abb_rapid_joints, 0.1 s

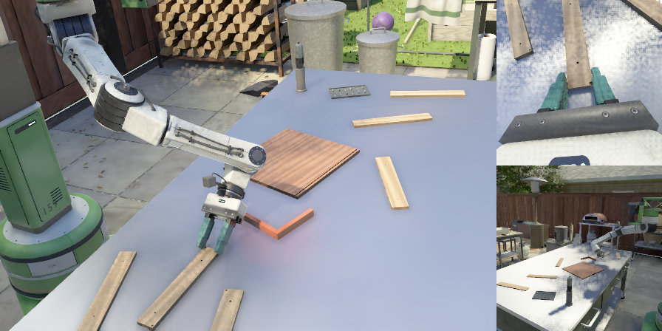R joints 40 78 -118 71 -134 98 136, 827 -225 785, -4 -82 -58, -100 4 0, 42. Torso joints 414. Base. Camera 1424 -1019 1559, -44 75 -50, 89 45 -10
MoveAbsJ [39.6,77.8,-118.2,71.0,-133.9,98.2,136.5], vmax, fine, tool0;
g_MoveTo 41.6;
Set_torso [414.1];
Set_base [0.0,0.0,0.0];

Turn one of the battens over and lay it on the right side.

MoveAbsJ [43.1,81.7,-116.5,77.3,-131.5,98.1,135.2], vmax, fine, tool0;
g_MoveTo 35.0;
Set_base [-0.1,0.3,0.0];
